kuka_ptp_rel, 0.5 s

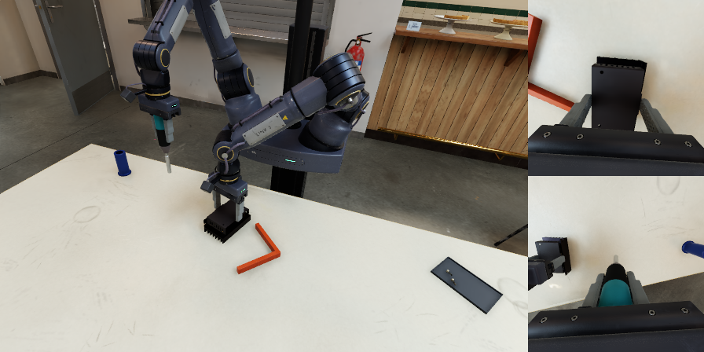R joints -11 14 -18 109 -19 56 15, 402 -282 1011, 0 0 -100, -18 -98 0, 33. L joints -13 68 26 90 -57 53 -124, 439 -61 826, -1 -1 -100, -29 -96 1, 76. Torso joints 542. Base. Camera 1037 223 1420, -78 -24 -57, -33 94 6

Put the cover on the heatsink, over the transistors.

R: GRIP(0.2)
L: PTP_REL {A1 -0.10, A2 0.64, A3 -0.35, A4 -0.15, A5 -0.37, A6 -0.52, A7 0.28}
L: GRIP(69.9)
